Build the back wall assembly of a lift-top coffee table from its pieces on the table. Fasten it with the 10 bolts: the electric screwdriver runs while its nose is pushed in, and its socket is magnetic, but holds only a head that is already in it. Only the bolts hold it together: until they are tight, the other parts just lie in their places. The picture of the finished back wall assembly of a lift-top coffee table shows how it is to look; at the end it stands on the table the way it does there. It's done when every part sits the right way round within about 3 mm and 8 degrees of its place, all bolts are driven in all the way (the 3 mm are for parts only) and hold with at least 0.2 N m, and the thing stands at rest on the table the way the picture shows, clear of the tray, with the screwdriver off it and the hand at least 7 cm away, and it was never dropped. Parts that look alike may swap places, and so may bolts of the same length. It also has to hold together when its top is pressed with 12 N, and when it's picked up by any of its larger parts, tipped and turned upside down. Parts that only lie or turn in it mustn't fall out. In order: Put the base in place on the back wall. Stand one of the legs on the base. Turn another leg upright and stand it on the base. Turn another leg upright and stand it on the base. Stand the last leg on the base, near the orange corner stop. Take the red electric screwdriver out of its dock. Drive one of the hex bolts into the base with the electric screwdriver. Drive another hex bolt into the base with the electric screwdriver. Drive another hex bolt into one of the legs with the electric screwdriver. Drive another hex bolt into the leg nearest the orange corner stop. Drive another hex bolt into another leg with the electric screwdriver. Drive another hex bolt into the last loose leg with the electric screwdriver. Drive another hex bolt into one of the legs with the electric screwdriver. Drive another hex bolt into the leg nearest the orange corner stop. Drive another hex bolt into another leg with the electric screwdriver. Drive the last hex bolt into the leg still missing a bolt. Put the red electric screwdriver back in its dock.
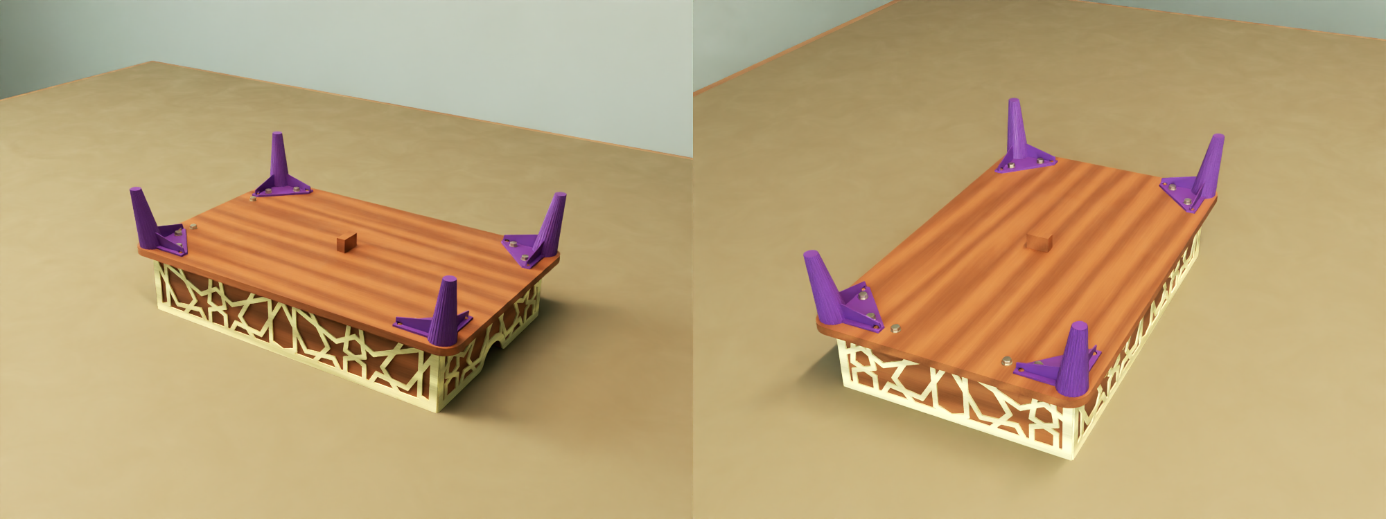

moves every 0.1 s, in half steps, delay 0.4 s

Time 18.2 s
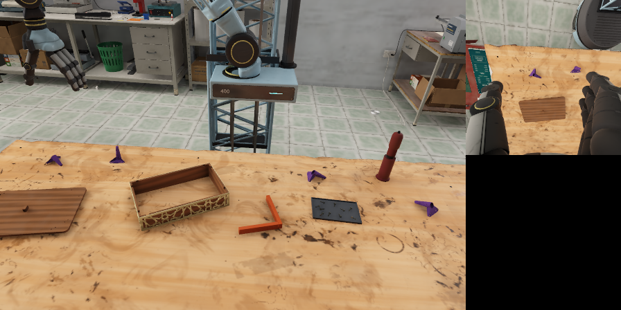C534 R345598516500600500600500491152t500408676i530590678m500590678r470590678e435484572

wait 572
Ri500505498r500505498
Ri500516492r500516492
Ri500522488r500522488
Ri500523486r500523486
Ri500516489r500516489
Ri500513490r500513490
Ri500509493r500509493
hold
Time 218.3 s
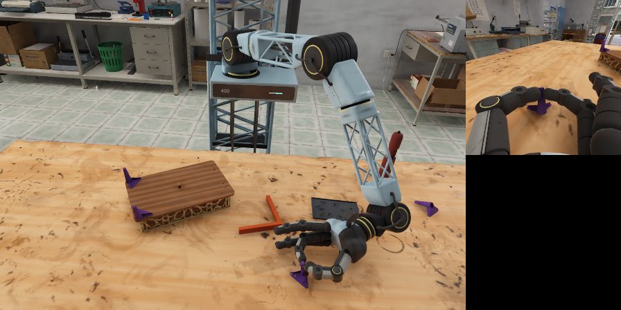C534 R545660374411518458458504590003t500483658i530594676m500509661r470595676e567560468

R508512507t500506497i500502500m500491495r500501499
R508512507i500504499r500503499
R507512505m500490495r500504498
R506510503i500503499
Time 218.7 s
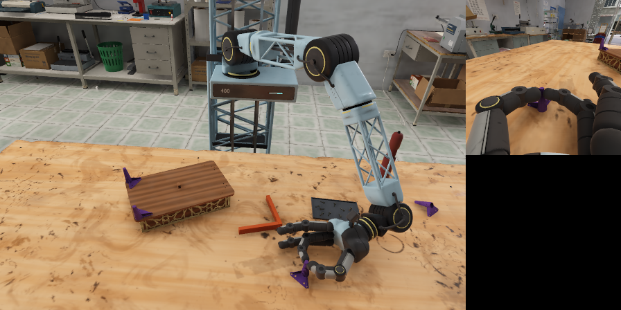C534 R547661375411518458458504590003t500483657i530594676m500510661r470595676e569562469

R505508502r500502499
Rt500506496i500501499
Rt500507496m500489494
Ri500499500r500499500
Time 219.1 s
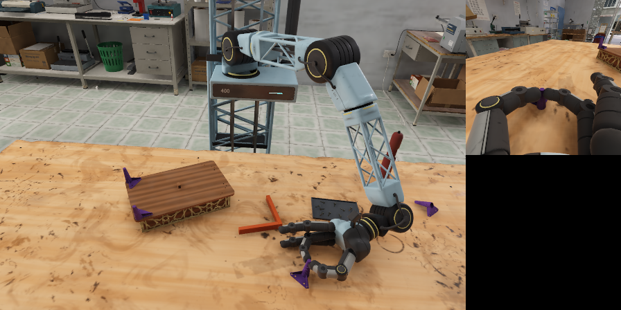C534 R549663377411517458458504590003t500483658i530598675m500510661r470597675e570563469

Rt500508495i500498501m500488493r500498501
Ri500497502r500497501
Ri500497502
Ri500497501r500497502
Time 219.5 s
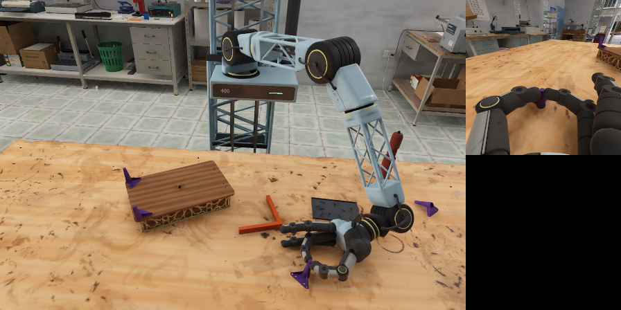C534 R550663377411517458458503590003t500483658i530599674m500510661r470599674e570563469

hold
Rt500505497i500499500m500493496r500499501
Rt500501500i500502500m500499500r500500499
Rt500499500m500501500r500501499
Ri500501500r500500499
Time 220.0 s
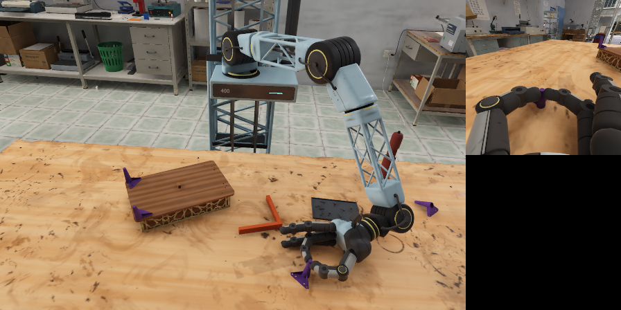C534 R550663377411517458458503590003t500483658i530596676m500510661r470597675e570563469

Rt500499499m500501500
Rt500499500
Rt500495500m500504500
Rt500492500i500513493m500511499r500511495
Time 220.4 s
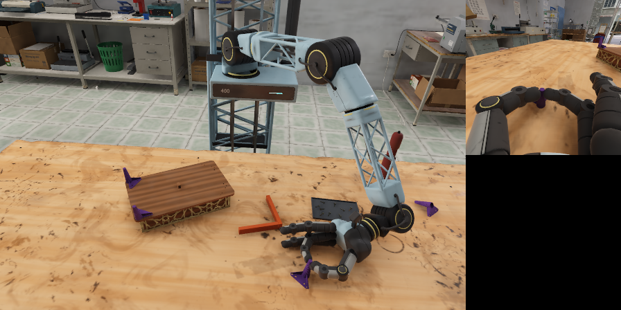C534 R550663377411517458458503591005t500483658i530597676m500511661r470597675e570564469

Rt500490500i500517490m500512499r500518491
Rt500489500i500516490m500512499r500520488
Rt500489500i500514490m500511500r500524482
Rt500490501i500513490m500510500r500520483
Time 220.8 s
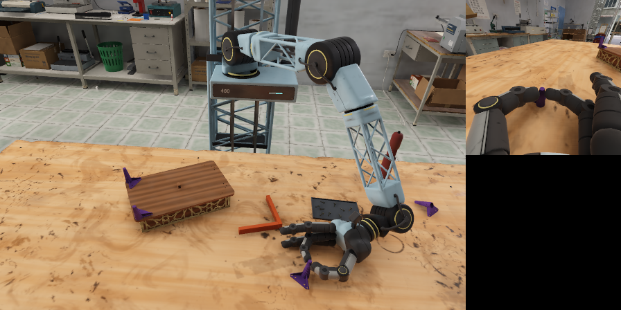C534 R550663377411518458457503590010t500480658i530596676m500513661r470597674e570563469

Rt500494501i500510492r500516486
Rt500498501i500506495r500511488
Rt500501500r500500499
Rr500494506
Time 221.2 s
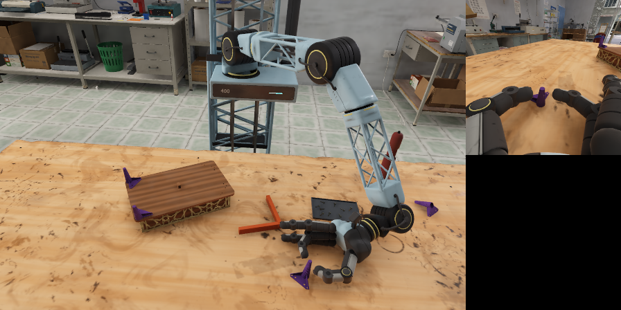C534 R550664377411518458457503590036t500468658i530616664m500528660r470621660e570563469

hold
Rr500497503
Rr500502499
Rr500502498
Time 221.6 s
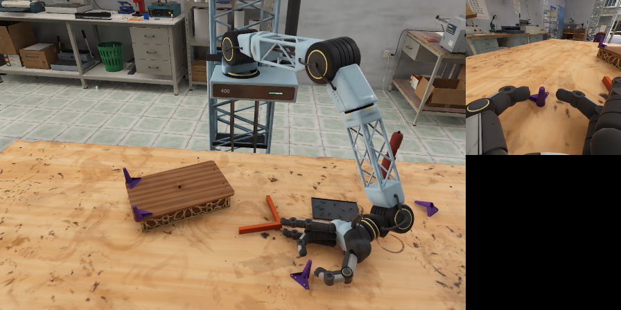C534 R550664377411518458458503590045t500465658i530624657m500533660r470630651e570564469

Rr500501499
hold
hold
hold
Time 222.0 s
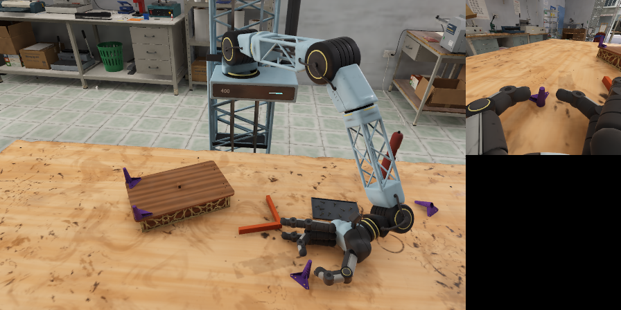C534 R550664377411518458458503590044t500466658i530624657m500533660r470624658e570564469

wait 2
Rt500502500m500498500
R498492501t500503499m500497499r500499501
R498482501t500501500m500498500r500500499
R500464500495504496500r500500499
R500448500488506490500r500501499e486458503
R498440501476514481500
R497440499465520471500
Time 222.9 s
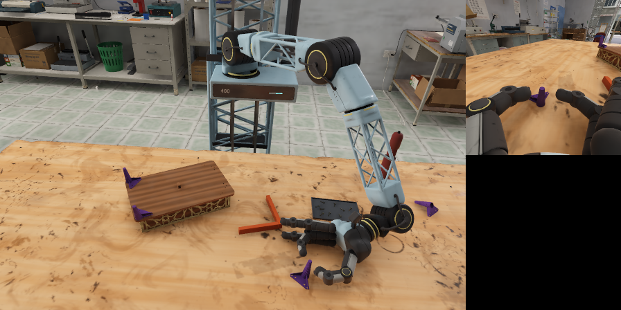C534 R550663377411518458458503590042t500467658i530624657m500532660r470625657e570563469

R501446497455526465500
R500456500452528464500
R499464498450532465500
R499468498451532467500
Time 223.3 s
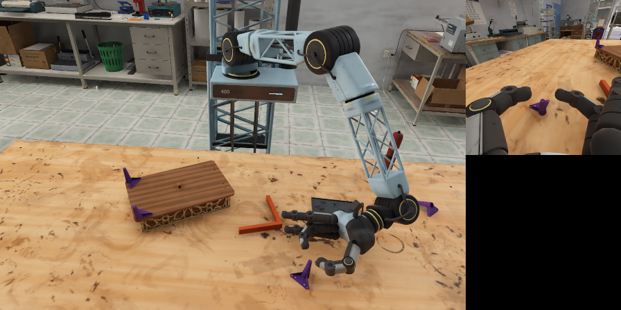C534 R549654377411520460462514592041t500467658i530624657m500531660r470625656e568555470

R499474498452534469500
R497478499452534469500e479480495
R497480499450536470500
R496480497451538471500
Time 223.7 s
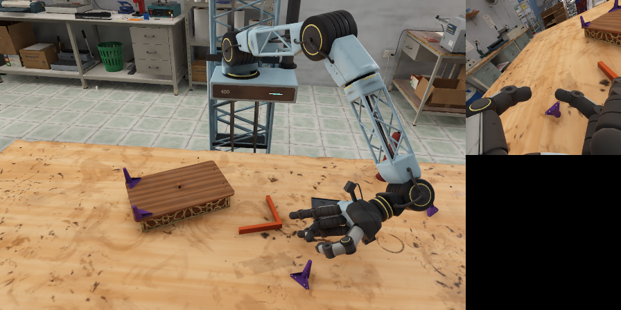C534 R550645377410531469488551585041t500467658i530624657m500531660r470625656e564547471

R500484500452538473500
R499486498453540475500
R497488499453540475500
R497488499454542477500
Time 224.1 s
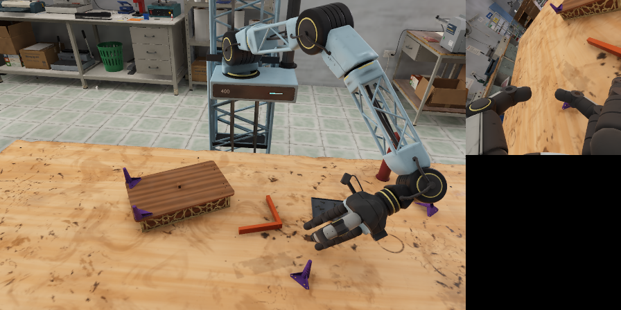C534 R549640377412541478521577561041t500467658i530624657m500531660r470625656e561542471

R499488498454544477500
R497490499455544478500
R497492499456546480500
R498492501458546479500e479492495
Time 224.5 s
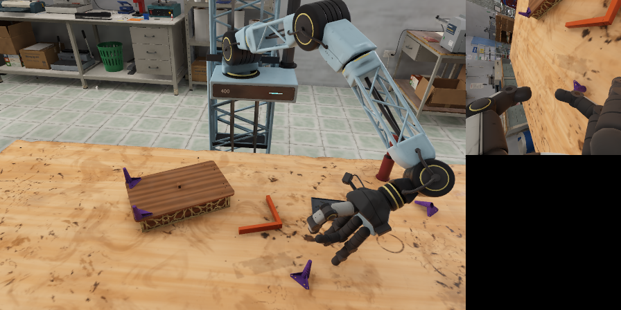C534 R549638377415551486548585523041t500467658i530624657m500531660r470625656e558540471

R500494500458548481500
R497494499458548481500
R497496499458550484500
R497496499459552483500
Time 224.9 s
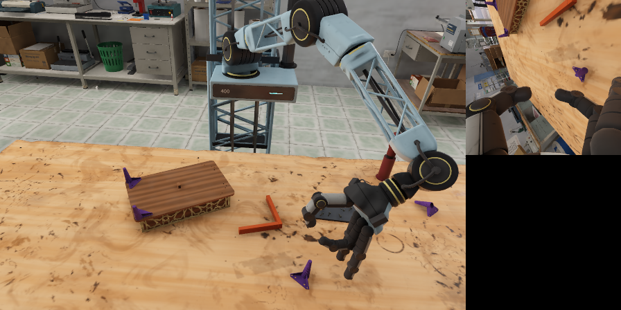C534 R549636377421561494560577478041t500467658i530624657m500531660r470625656e556538471

R497498499460552485500
R499498498460552485500
R500498500463554485500
R497498499463556485500
